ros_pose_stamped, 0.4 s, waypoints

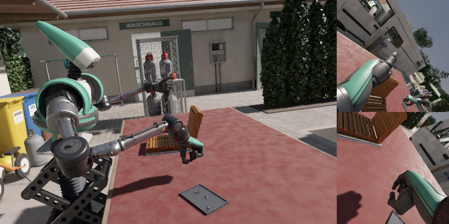R 528 -302 63, -2 -2 -100, 77 64 -3, 0, tips 18 36 107, 18 57 108, 7 43 73, -10 40 65, -21 39 58. L 530 281 317, 0 -100 1, -100 0 0, 0, tips 67 -95 79, 22 -49 81, 5 -46 80, -12 -43 79, -29 -51 80. Base. Camera 358 -1144 481, 12 97 -22, 99 -14 -9
right_pose: {position: {x: 0.5278, y: -0.3022, z: 0.0630}, orientation: {x: -0.425, y: -0.905, z: 0.015, w: 0.002}}
right_gripper: {position: 0.0000}
right_thumb: {thumb_x: 0.0177, thumb_y: 0.0359, thumb_z: 0.1065}
right_index: {index_x: 0.0184, index_y: 0.0574, index_z: 0.1080}
right_middle: {middle_x: 0.0065, middle_y: 0.0432, middle_z: 0.0727}
right_ring: {ring_x: -0.0097, ring_y: 0.0401, ring_z: 0.0647}
right_little: {little_x: -0.0210, little_y: 0.0394, little_z: 0.0585}
left_pose: {position: {x: 0.5304, y: 0.2815, z: 0.3165}, orientation: {x: 0.499, y: -0.496, z: 0.503, w: 0.502}}
left_gripper: {position: 0.0000}
left_thumb: {thumb_x: 0.0665, thumb_y: -0.0946, thumb_z: 0.0792}
left_index: {index_x: 0.0218, index_y: -0.0486, index_z: 0.0812}
left_middle: {middle_x: 0.0047, middle_y: -0.0455, middle_z: 0.0802}
left_ring: {ring_x: -0.0116, ring_y: -0.0430, ring_z: 0.0789}
left_little: {little_x: -0.0294, little_y: -0.0507, little_z: 0.0799}
base: {forward: 0.0000, left: 0.0000, turn_left: 0.000}

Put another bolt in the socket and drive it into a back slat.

right_pose: {position: {x: 0.5542, y: -0.3717, z: 0.0447}, orientation: {x: -0.581, y: -0.800, z: -0.090, w: 0.124}}
right_gripper: {position: 0.0006}
right_thumb: {thumb_x: 0.0177, thumb_y: 0.0359, thumb_z: 0.1067}
right_index: {index_x: 0.0182, index_y: 0.0580, index_z: 0.1082}
right_middle: {middle_x: 0.0066, middle_y: 0.0431, middle_z: 0.0745}
right_ring: {ring_x: -0.0097, ring_y: 0.0400, ring_z: 0.0664}
right_little: {little_x: -0.0212, little_y: 0.0394, little_z: 0.0591}
left_pose: {position: {x: 0.5302, y: 0.2814, z: 0.3171}, orientation: {x: 0.500, y: -0.497, z: 0.502, w: 0.501}}
left_thumb: {thumb_x: 0.0652, thumb_y: -0.0955, thumb_z: 0.0789}
left_index: {index_x: 0.0218, index_y: -0.0481, index_z: 0.0773}
left_middle: {middle_x: 0.0048, middle_y: -0.0457, middle_z: 0.0763}
left_ring: {ring_x: -0.0116, ring_y: -0.0424, ring_z: 0.0752}
left_little: {little_x: -0.0292, little_y: -0.0509, little_z: 0.0792}
